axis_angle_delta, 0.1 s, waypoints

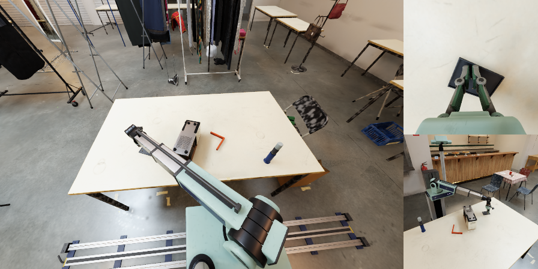R 653 546 780, 17 -2 -98, 9 -100 4, 6. Base. Camera 30 163 1658, 62 -5 -78, -9 -100 0

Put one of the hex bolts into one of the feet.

position: -0.1 -0.3 1.0; rotation: 0.20 -0.04 0.98 0.6; gripper: 0.0
base: 0.0 0.0 0.0
